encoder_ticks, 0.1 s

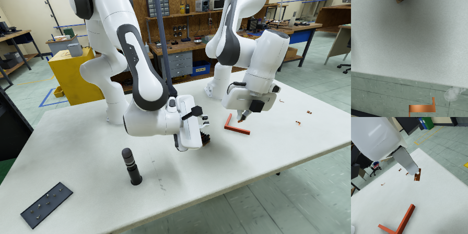R joints 35 19 -17 127 106 72 70, 563 -25 988, 8 98 -19, 81 -17 -55, 12. L joints -1 12 24 124 16 37 9, 597 109 990, 6 -29 -96, 3 96 -29, 1. Camera 993 -254 1360, -78 21 -59, 31 95 -7
2446,2266,1856,3496,3259,2870,2839,12,2037,2184,2323,3454,2227,2466,2154,1

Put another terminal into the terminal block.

2425,2300,1874,3467,3303,2935,2880,12,2041,2169,2348,3459,2348,2420,2224,0
